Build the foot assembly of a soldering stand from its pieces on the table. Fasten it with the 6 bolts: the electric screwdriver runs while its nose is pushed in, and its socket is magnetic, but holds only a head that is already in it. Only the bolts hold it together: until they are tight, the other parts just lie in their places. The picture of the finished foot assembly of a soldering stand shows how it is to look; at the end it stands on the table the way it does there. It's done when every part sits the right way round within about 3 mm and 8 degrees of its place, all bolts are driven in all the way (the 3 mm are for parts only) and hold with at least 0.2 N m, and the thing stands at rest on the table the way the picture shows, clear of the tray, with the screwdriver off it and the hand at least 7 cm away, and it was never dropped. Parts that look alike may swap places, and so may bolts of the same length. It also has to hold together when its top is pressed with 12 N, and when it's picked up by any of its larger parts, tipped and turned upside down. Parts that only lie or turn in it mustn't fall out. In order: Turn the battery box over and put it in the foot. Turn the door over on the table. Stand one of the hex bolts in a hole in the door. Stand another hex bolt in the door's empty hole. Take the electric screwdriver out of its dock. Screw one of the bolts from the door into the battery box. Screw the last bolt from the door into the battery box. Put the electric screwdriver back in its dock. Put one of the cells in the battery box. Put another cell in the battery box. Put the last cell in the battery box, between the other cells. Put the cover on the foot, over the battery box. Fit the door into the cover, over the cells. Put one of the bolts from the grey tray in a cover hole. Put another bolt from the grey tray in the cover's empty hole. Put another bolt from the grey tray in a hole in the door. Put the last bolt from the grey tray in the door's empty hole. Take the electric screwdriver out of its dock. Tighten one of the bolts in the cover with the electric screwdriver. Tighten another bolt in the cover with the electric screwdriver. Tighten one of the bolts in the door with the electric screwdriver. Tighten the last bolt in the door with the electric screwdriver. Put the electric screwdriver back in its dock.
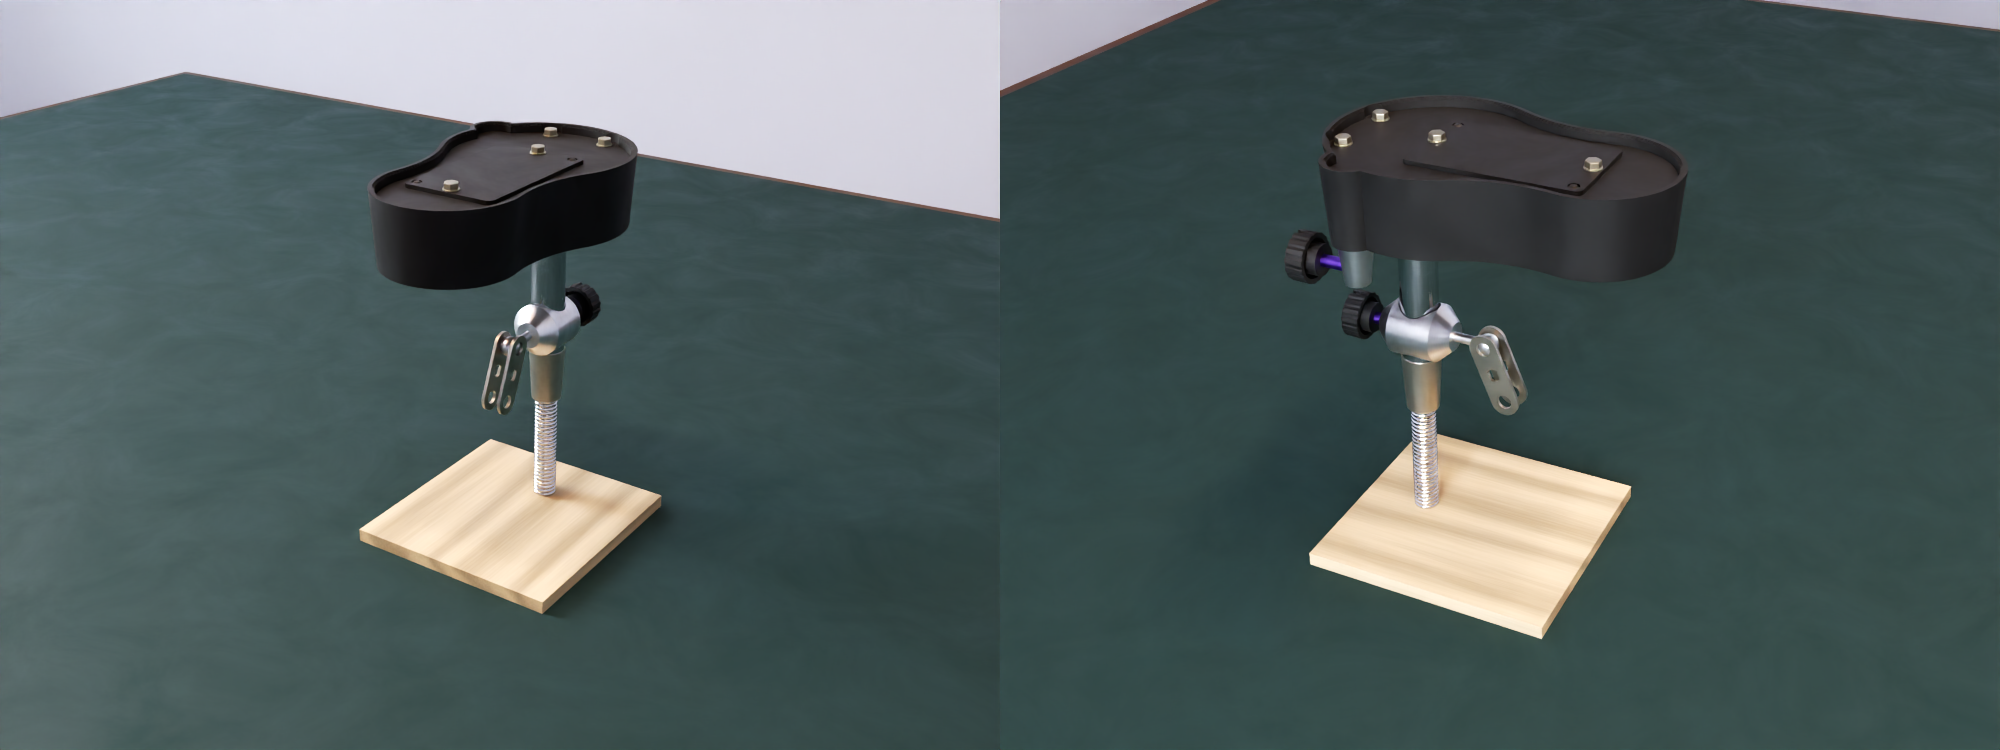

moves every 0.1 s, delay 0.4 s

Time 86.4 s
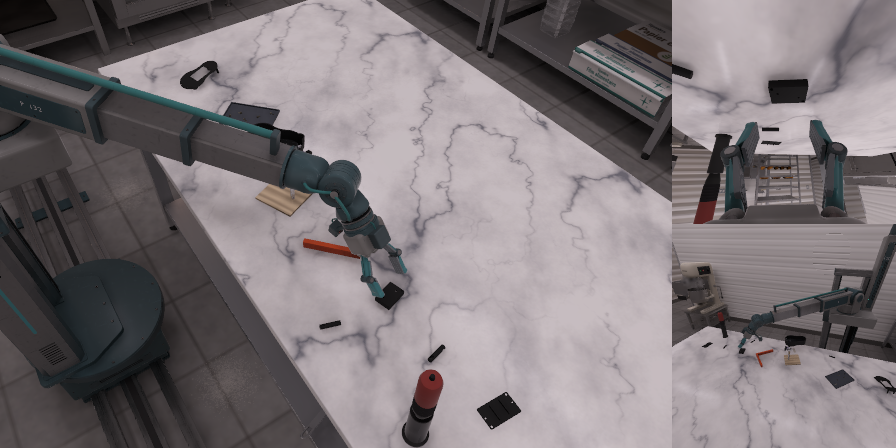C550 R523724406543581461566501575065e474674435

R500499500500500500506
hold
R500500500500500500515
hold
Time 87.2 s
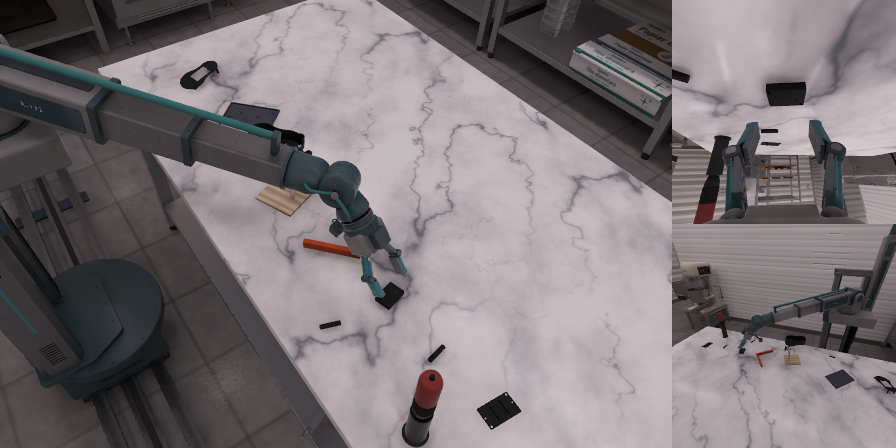C550 R523725406544581461566500575066e474674436

hold
hold
hold
hold
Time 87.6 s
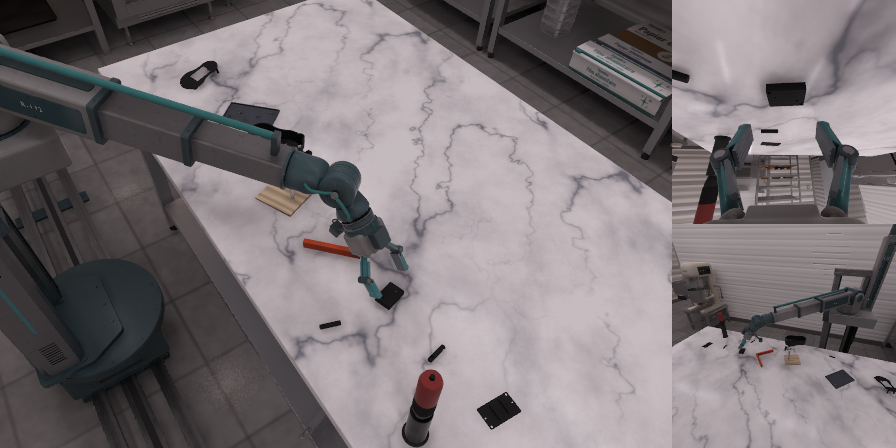C550 R523725406544581461566500575073e474674436

hold
hold
hold
hold
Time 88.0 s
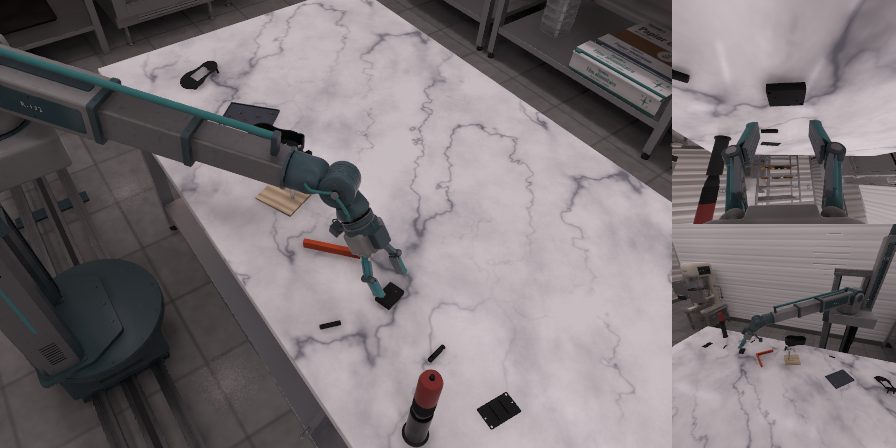C550 R523725406544581461566500575061e474674436

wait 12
R500503500
R500507501
R500513503
R500519504
R500523505
R500524504
R499521502
R499516501
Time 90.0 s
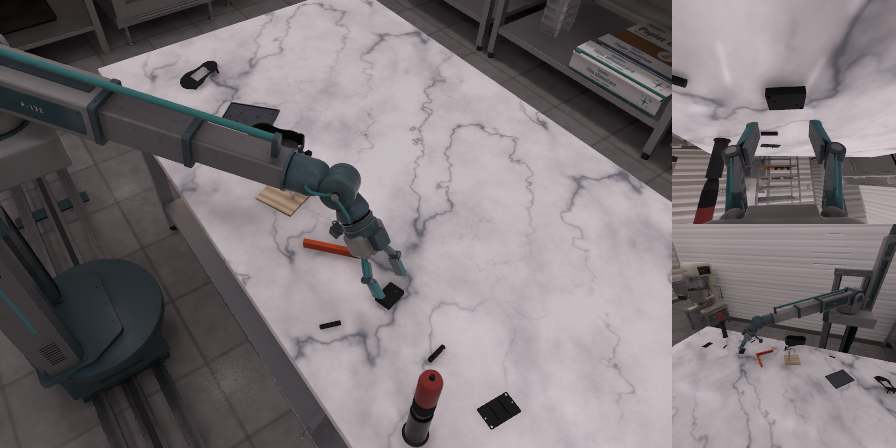C550 R523728407544581461566500575061e474676436

R499512500
hold
hold
R499502500
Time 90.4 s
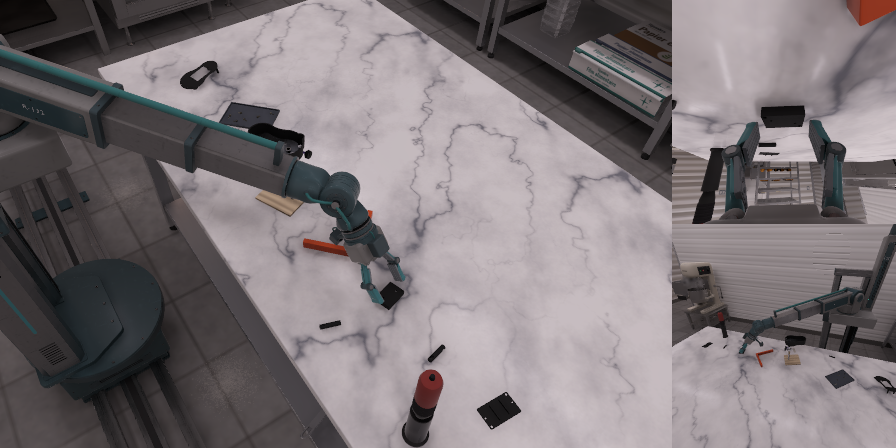C550 R523735408544581461566500575061e474682437

hold
hold
R500500500
hold
